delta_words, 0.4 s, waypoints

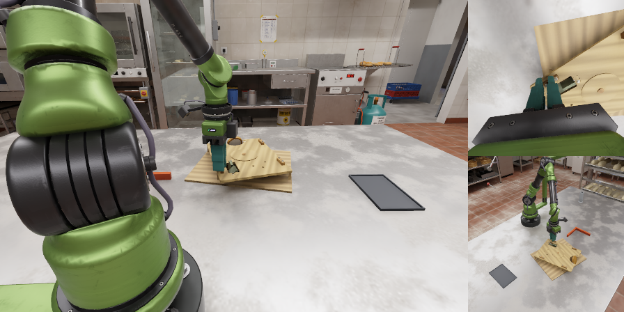R -40 255 493, 0 100 0, 19 0 98, 11. Camera 314, -1 43 90, 100 1 0

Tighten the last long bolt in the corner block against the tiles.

R down 1 near 4 ccw 26
